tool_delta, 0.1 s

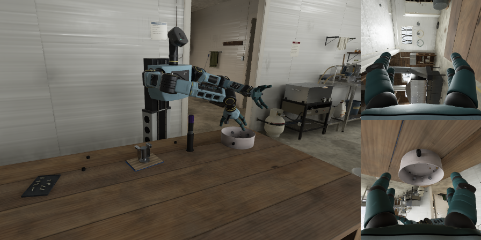R 312 388 1165, 28 82 50, -87 0 50, 112, tips 19 -66 131, 19 66 131, -19 66 131, -19 -66 131. L 530 249 1292, 27 0 -96, -2 100 -1, 112, tips 19 66 131, 19 -66 131, -19 -66 131, -19 66 131. Base. Camera 1320, 1 30 95, 100 -2 0

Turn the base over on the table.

R500500500t500500500i500500500m500500500r500500500 L532510502511524577500i500500500m500500500 B500500500
